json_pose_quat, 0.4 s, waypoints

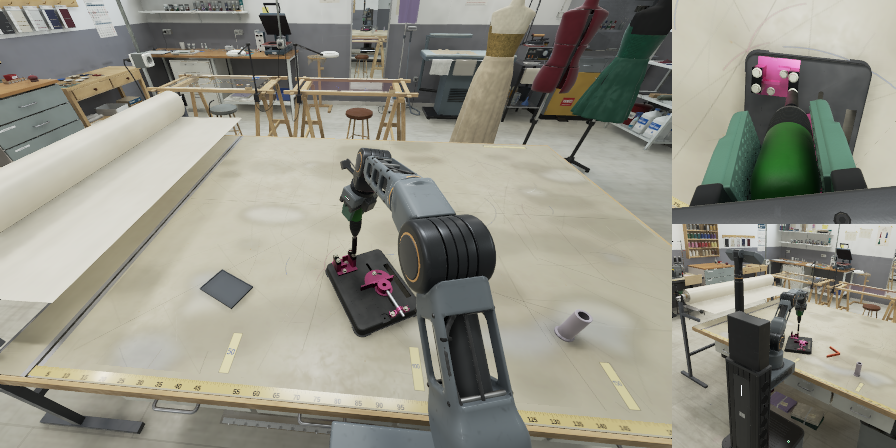R 655 180 1023, 24 22 -95, 68 -73 1, 36. Base. Camera 25 174 1502, 76 7 -64, 9 -100 0
{"arm": {"position": [0.655, 0.180, 1.023], "rotation": [0.058, -0.917, -0.363, -0.154], "gripper": 0.036}, "base": [0.000, 0.000, 0.000]}

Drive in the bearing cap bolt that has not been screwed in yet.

{"arm": {"position": [0.661, 0.183, 1.031], "rotation": [0.059, -0.917, -0.363, -0.154], "gripper": 0.027}}
